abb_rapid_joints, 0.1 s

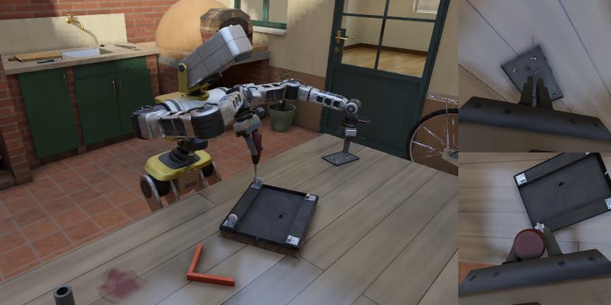R joints 104 -3 -83 119 -99 96 -72, 279 89 187, 41 12 -90, 26 -97 -1, 35. L joints 55 87 -62 70 -89 82 19, 350 621 44, 0 -1 -100, 60 -80 1, 8. Torso joints 309. Base. Camera 1088 -811 748, -66 62 -43, 68 73 1
T_ROB_R: MoveAbsJ [104.1,-3.3,-82.6,119.4,-98.8,96.2,-72.2], vmax, fine, tool0;
T_ROB_R: g_MoveTo 34.8;
T_ROB_L: MoveAbsJ [54.8,86.8,-62.4,70.0,-89.0,82.4,19.5], vmax, fine, tool0;
T_ROB_L: g_MoveTo 8.4;
Set_torso [309.5];
Set_base [0.0,0.0,0.0];

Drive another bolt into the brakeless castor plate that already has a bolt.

T_ROB_R: MoveAbsJ [104.4,-3.9,-82.6,118.8,-98.9,96.4,-72.2], vmax, fine, tool0;
T_ROB_R: g_MoveTo 24.8;
T_ROB_L: MoveAbsJ [54.8,86.8,-62.4,70.0,-89.0,82.3,19.5], vmax, fine, tool0;
T_ROB_L: g_MoveTo 9.2;
